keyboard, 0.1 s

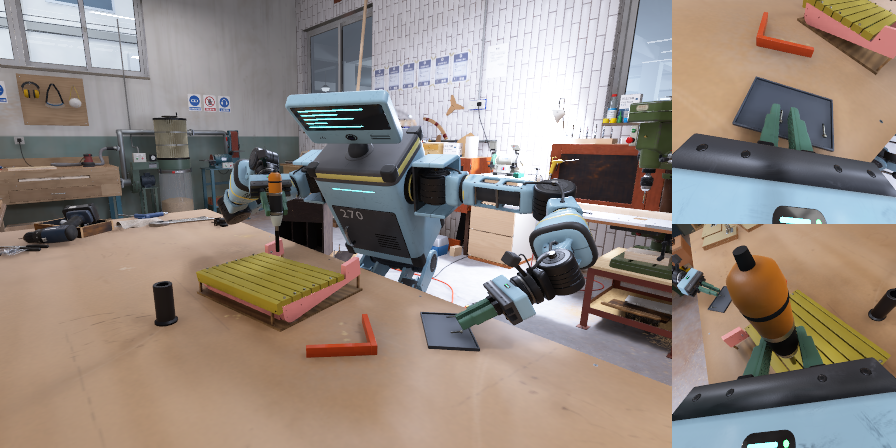R -157 181 984, 28 56 -78, -94 0 -33, 35. L 260 361 715, -86 50 2, 2 0 100, 13. Base. Camera 1153, 0 22 98, 100 0 0

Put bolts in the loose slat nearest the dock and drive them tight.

R> a18 w14 e2 x35
